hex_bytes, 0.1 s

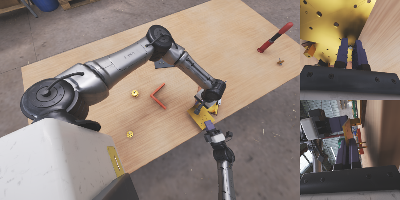R 324 662 127, -30 -1 95, 0 100 1, 3. L 292 646 239, 0 100 0, -65 0 76, 12. Base. Head 62 68. Camera 702, 0 93 37, 100 0 0

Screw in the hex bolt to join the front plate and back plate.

800800800800800800FF18037F77FB8027FF53DDE2800800800800800
